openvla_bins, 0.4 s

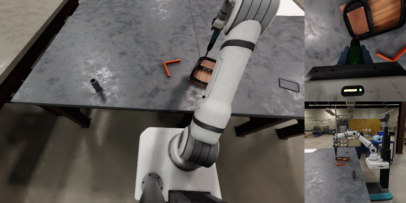R 380 -384 750, 1 48 88, -69 64 -34, 31. Base. Camera 658, 0 -48 -88

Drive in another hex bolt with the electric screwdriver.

128 128 129 128 128 128 1 128 128 128
